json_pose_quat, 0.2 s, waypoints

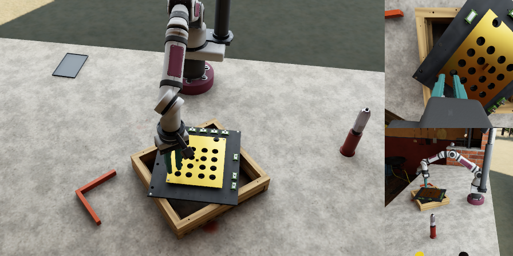R 511 26 116, -2 1 -100, -56 83 2, 16. Camera 1135 170 966, -67 -10 -73, -15 99 0
{"arm": {"position": [0.511, 0.026, 0.116], "rotation": [0.007, 0.296, -0.955, -0.006], "gripper": 0.016}}

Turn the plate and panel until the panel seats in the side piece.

{"arm": {"position": [0.504, 0.032, 0.119], "rotation": [0.008, 0.420, -0.908, -0.004]}}
